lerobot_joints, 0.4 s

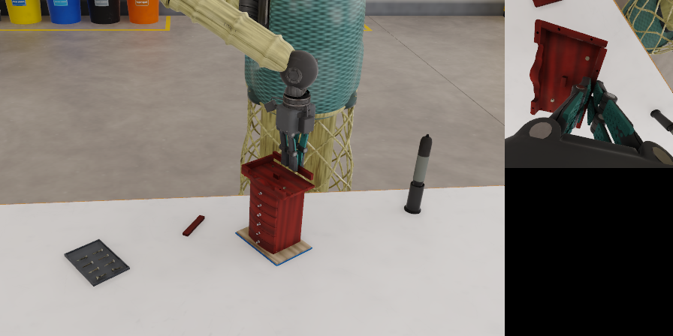R joints 120 29 55 115 -72 -63 -147, 641 -43 226, 0 0 -100, -65 76 1, 7. Torso joints 660. Base. Camera 1823 -93 854, -87 -4 -49, -6 100 3
{"j1.pos": 119.8, "j2.pos": 29.4, "j3.pos": 55.5, "j4.pos": 115.2, "j5.pos": -72.3, "j6.pos": -63.2, "j7.pos": -146.9, "grip.pos": 7, "t1.pos": 660.0, "forward.pos": 0.0, "left.pos": 0.0, "turn_left.pos": 0.0}

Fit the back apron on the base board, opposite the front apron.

{"j1.pos": 119.4, "j2.pos": 29.2, "j3.pos": 55.0, "j4.pos": 115.3, "j5.pos": -73.0, "j6.pos": -62.5, "j7.pos": -147.4, "grip.pos": 0, "t1.pos": 660.0, "forward.pos": -0.1, "left.pos": 0.0, "turn_left.pos": 0.0}
